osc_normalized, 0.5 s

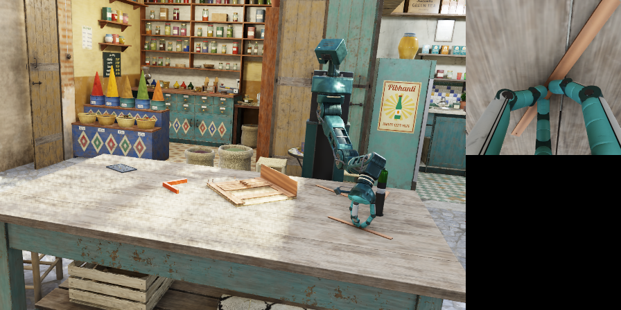R 660 156 20, 0 0 -100, -86 51 0, 8, tips 0 -3 149, 15 9 152, -14 8 152. Base. Camera 2164 10 605, -95 -23 -23, -24 97 5

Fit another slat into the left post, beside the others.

[0.001, 0.001, 0.109, 0.000, 0.000, 0.000, 1.00, 0.000, -0.006, 0.001, 0.000, 0.000, 0.000, 0.000, 0.000, 0.000, 0.000, 0.000, 0.000]
